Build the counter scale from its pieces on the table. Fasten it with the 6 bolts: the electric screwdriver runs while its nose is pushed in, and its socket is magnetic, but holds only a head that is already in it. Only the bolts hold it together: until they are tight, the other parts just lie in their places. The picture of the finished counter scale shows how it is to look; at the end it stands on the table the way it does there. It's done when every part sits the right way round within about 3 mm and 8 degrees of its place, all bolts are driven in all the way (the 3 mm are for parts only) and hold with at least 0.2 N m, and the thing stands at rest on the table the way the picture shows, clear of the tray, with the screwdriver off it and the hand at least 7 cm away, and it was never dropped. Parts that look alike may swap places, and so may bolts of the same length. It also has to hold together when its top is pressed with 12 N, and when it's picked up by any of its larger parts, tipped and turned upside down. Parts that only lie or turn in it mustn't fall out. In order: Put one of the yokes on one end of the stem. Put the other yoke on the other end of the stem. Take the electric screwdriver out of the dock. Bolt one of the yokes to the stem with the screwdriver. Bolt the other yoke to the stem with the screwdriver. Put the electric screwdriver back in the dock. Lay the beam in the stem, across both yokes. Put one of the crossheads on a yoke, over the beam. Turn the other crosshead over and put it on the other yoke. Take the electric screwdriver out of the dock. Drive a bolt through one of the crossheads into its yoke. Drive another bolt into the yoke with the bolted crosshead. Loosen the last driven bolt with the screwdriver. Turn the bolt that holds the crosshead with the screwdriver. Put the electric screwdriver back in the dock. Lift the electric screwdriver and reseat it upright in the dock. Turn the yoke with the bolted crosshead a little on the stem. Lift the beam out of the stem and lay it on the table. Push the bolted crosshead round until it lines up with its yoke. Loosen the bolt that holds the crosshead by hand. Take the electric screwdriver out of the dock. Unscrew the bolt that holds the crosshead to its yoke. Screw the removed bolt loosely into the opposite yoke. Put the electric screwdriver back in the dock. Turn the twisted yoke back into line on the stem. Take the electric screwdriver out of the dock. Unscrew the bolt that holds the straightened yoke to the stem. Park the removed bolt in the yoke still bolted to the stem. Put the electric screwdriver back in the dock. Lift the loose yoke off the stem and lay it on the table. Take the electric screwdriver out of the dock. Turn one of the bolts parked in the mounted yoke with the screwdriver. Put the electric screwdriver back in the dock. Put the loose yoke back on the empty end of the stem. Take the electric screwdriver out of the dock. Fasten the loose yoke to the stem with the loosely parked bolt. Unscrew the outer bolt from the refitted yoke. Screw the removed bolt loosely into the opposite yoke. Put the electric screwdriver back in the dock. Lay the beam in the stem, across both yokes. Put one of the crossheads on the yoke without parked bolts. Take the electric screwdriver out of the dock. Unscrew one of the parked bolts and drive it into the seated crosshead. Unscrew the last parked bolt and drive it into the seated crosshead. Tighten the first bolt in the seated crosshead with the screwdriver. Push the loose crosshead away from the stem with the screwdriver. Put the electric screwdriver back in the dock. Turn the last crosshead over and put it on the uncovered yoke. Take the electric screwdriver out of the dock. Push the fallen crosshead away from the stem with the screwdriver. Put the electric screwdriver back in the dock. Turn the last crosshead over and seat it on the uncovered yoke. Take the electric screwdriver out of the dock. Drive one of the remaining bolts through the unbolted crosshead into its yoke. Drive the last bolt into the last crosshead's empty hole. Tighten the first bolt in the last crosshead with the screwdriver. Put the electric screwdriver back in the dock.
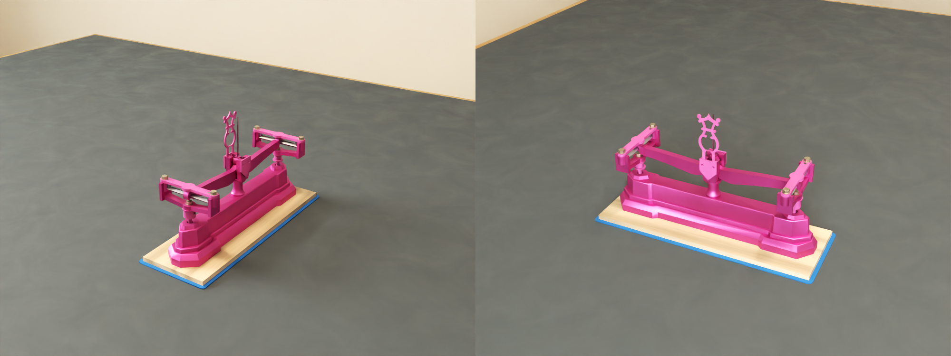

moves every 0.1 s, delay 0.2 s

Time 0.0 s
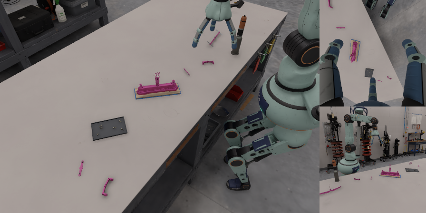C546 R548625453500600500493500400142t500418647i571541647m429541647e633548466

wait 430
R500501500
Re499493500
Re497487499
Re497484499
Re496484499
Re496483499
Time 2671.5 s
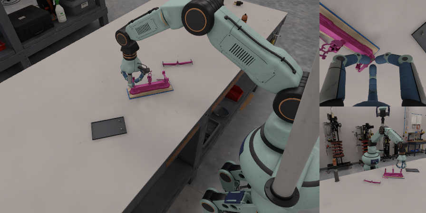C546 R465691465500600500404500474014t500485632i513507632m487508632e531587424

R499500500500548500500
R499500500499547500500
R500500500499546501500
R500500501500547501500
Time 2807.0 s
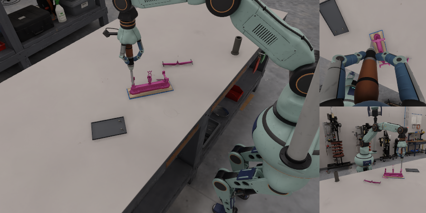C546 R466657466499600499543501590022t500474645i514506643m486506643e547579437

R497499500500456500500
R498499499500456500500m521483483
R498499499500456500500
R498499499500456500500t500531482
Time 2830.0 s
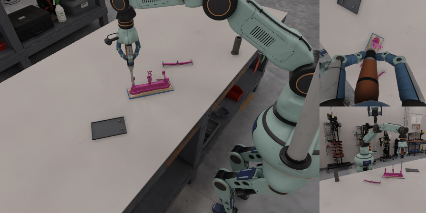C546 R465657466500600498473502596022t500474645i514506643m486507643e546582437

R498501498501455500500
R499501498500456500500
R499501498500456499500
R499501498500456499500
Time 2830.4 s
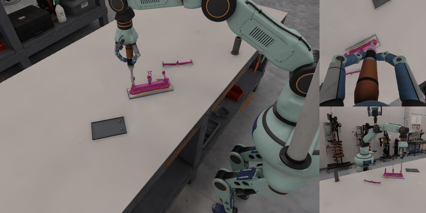C546 R464657465501600499418501557022t500474645i514506643m486507643e545583437

R500501498500456500500
R500501498500456500500
R501501498501456500500
R501501498500455500500
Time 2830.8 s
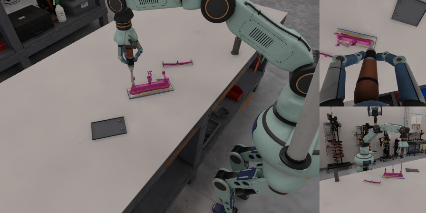C546 R464657464501600500401501484022t500474645i514507643m486507643e544583436

R501500498500456500500
R502500499500456500500
R502500498500455500500
R502500499501456500500
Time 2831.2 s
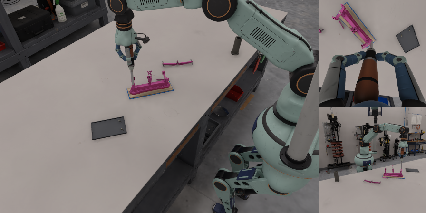C546 R464657464501600501433501426022t500474645i514507643m486507643e546581435

R502500499501456500500
R502500500500456500500t501531482
R502500500500458500500
R501500501500466500500t501530483
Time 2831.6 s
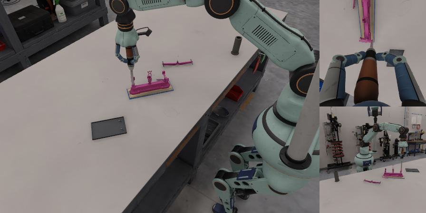C546 R465657463500600502486502401022t500474645i514507643m486507643e547579435

R501500501500476500500
R500500500500488500500
hold
hold
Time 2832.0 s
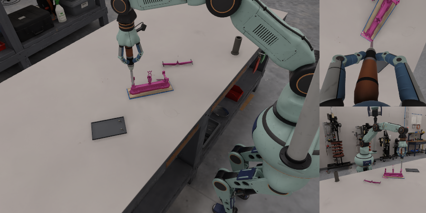C546 R466657463499600501537501407022t500474645i514507643m486507643e547578435

hold
hold
hold
hold
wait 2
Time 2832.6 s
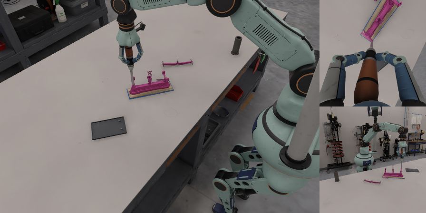C546 R466657463499600501540501408022t500474645i514506643m486507643e547578435

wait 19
R500499500
R500496500
R500492499
R500489499500503500500t501531482m520482483
R501488500500507500500
R500490501500513500500t501530483
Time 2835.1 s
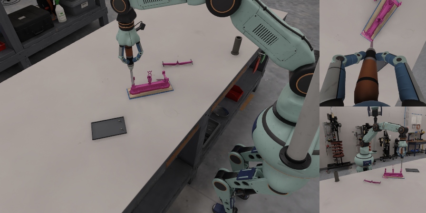C546 R466656463499600501540501408022t500474645i514506643m486507643e548578435

R500492500500519501500
R500496500500525501500
R500498500500530501500
R500500500499532500500
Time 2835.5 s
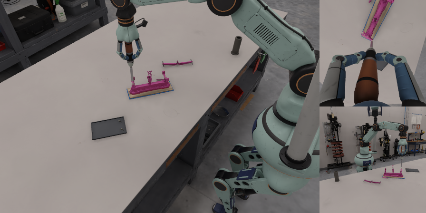C546 R466651463499600501516502401022t500474645i514506643m486507643e548577434

R500500500499532500500
R500501500500533501500
R499500500500533501500
R499500501499533501500
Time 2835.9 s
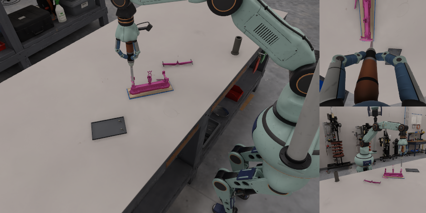C546 R466652463499600501474501403022t500474645i514506643m486507643e548577435

R500500501499532501500
R500500501499532500500
R500499501499533500500
R500500501500533501500
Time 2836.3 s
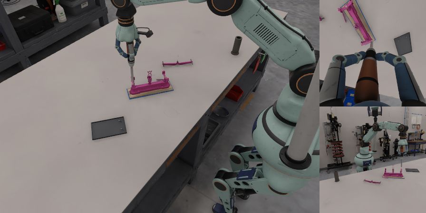C546 R465652463498600501426499433022t500474645i514506643m486507643e548578435

R500500501500533501500
R500499501499532501500
R500500501499533500500
R500500501499533500500
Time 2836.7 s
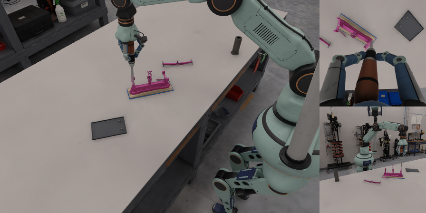C546 R465652464498600501403498477022t500474645i514506643m486507643e548577435

R500500501499533501500
R501500501499533501500
R501500501499532500500
R501500501499533500500
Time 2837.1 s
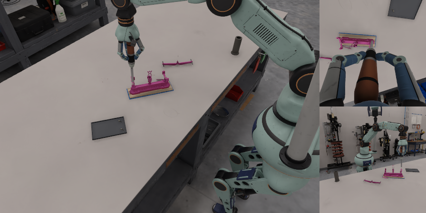C546 R465653464498600501404498527022t500474645i514506643m486507643e548578435

R501500501499533500500
R501500500499533501500
R501500500499532501500
R502500501499532500500
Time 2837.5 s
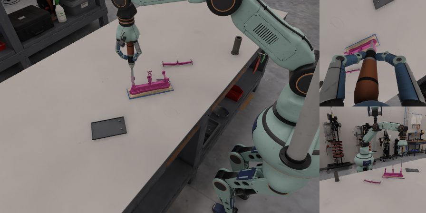C546 R465653465498600500429498570022t500474645i514506643m486507643e548577436

R501500501499533500500
R501499500499533500500
R501499499499533500500
R501499500499533500500
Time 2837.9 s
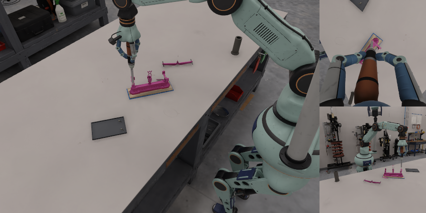C546 R466654465498600500471499596022t500474645i514506643m486507643e548577436

R501500500499533500500
R502500500499533500500
R502500499499532500500
R501500499499532501500
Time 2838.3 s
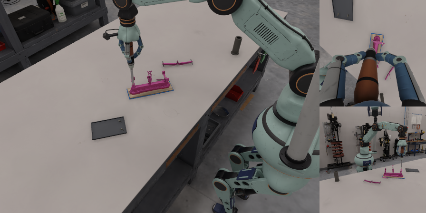C546 R466654465498600500522500598022t500474645i514506643m486507643e549577436

R501500499499533501500
R501500500499533500500
R501500500499533500500
R501500499499533500500
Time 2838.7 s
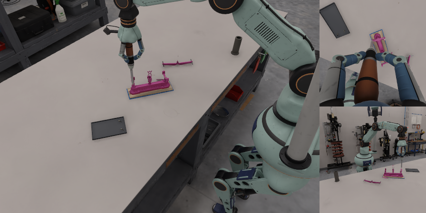C546 R467654465497600500566502575022t500474645i514506643m486507643e549576436

R501499498499532500500
R501500498499530500500
R501500499499527500500
R500499500499520500500
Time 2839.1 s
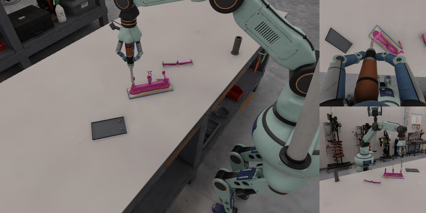C546 R467655464497600500594503534022t500474645i514506643m486507643e550576435

R500499500500513500500
R500500500500508500500
hold
hold
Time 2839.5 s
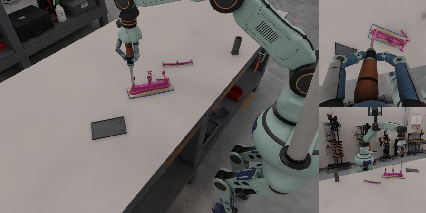C546 R467655464497600500600503509022t500474645i514506643m486507643e550576435

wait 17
Ri476480479
hold
hold
hold
hold
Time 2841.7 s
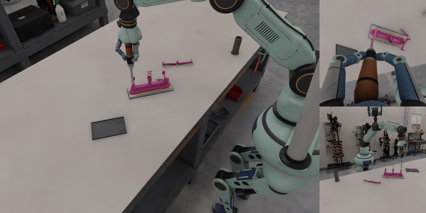C546 R467655464497600500600503506022t500474645i514507643m486507643e549576436

hold
hold
hold
Rm521483483
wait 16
R500500500
R500501501
R500502502
R500502502
R500502501
R500502500
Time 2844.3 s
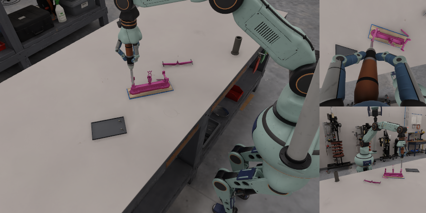C546 R467656465498600500600502506022t500474645i514507643m486507643e549576436

R500502500
R500499500
hold
hold
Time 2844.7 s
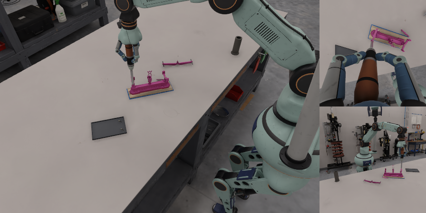C546 R467657465497600500600503506022t500474645i514507643m486507643e549576436

hold
hold
hold
hold
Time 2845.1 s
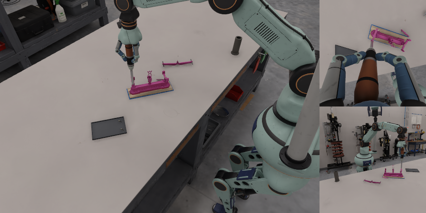C546 R467656465497600500600503506022t500474645i514507643m486507643e549577436

hold
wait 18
R500499500500499500500
R500500501500493500500
R500500501500484500500
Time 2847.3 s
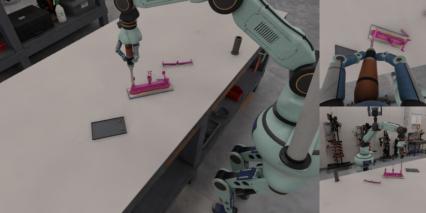C546 R467656465497600500600503507022t500474645i514507643m486507643e549577436

R500500502500471500500
R499500502500461500500
R498501502501457500500
R498501502501456500500
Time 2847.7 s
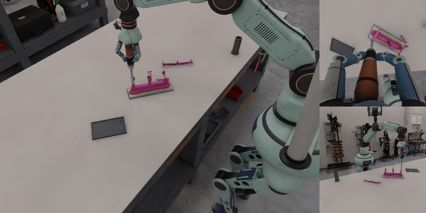C546 R467656466498600499592503539022t500474645i514507643m486507643e548578437

R498501502500456500500
R497501502500456500500
R497501501500455500500
R497501501500456500500
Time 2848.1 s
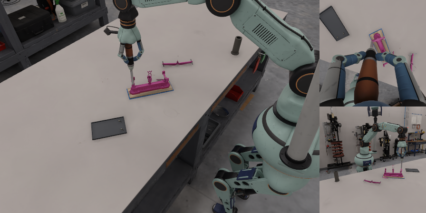C546 R466656466499600498555503583022t500474645i514507643m486507643e547579437

R498500500500457500500
R498499499500456500500
R498500499500456500500
R498500499500456500500
